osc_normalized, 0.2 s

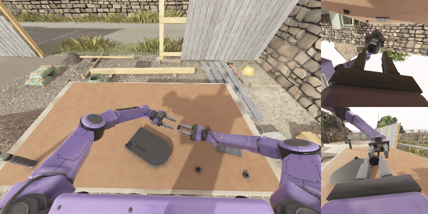R 467 -120 151, 26 96 10, 94 -27 19, 28. L 494 -72 158, -36 -92 -14, 92 -37 14, 44. Base. Camera 127 2 769, 64 1 -77, 2 -100 0

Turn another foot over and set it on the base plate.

[0.029, 0.018, -0.002, 0.039, 0.024, -0.059, 0.63, 0.003, 0.000, 0.002, 0.000, 0.000, 0.000, 0.06, 0.000, 0.000, 0.000]
